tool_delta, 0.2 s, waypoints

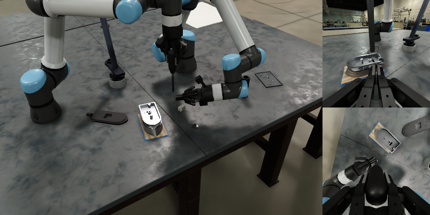R 19 542 1011, -1 100 1, -81 -1 58, 35. L 49 747 1016, -98 18 10, 10 0 100, 2. Camera 865, -3 62 78, 100 5 0

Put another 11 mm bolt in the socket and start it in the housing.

R500500516500500499465 L501499506500500500498
